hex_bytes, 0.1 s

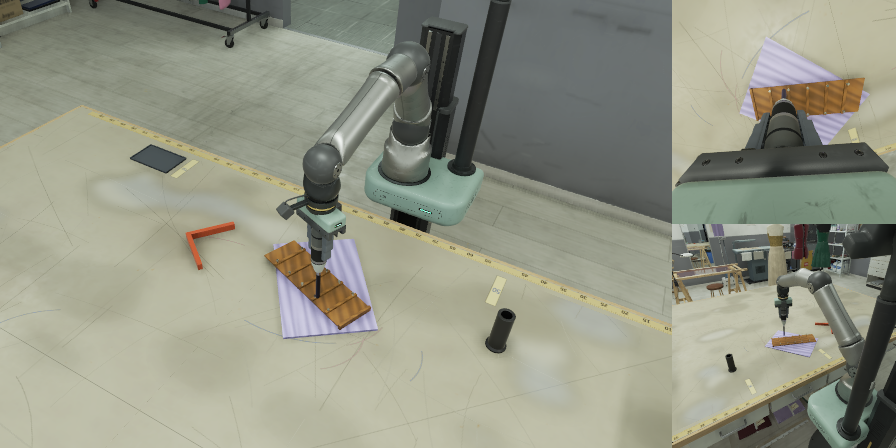R 8 842 910, 1 100 0, -64 1 77, 36. Base. Camera 1030, 3 65 76, 100 -5 0

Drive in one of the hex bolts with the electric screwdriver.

800800800800800800FF8800800800
